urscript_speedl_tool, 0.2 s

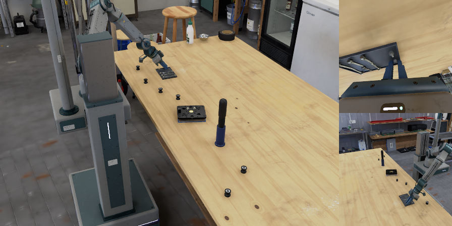R -37 984 2100, 58 78 23, -21 -13 97, 12. Base. Camera 1006, -1 54 84, 100 1 0

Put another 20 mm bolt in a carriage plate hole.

speedl(in_tool([0.000, 0.000, 0.000, 0.00, 0.00, 0.00]), a=5)
rq_move(255)
set_base([0.000, 0.000, 0.00])
